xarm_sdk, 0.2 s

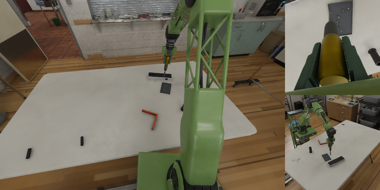R 855 15 235, -13 2 -99, -12 -99 -1, 34. Base. Head 2 48. Camera 19 197 747, 67 2 -74, 3 -100 0
arm.set_servo_cartesian([854.6, 15.4, 235.5, -179.6, 7.8, -6.6])
arm.set_gripper_position(282)
base.move(0.0, 0.0, 0.0)
head.move(1.9, 47.9)

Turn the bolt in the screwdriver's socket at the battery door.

arm.set_servo_cartesian([902.1, 36.2, 226.5, -179.6, 7.8, -7.3])
arm.set_gripper_position(0)
